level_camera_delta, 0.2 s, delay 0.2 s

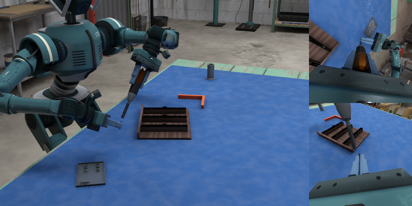R -145 641 1409, 75 50 43, 58 -19 -79, 2. L -75 511 1504, -39 79 -47, -72 -58 -38, 32. Base. Camera 747, -1 37 93, 100 1 0

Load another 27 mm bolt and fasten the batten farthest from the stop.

R500500500500500500498 L501505490479541474468 B500500500
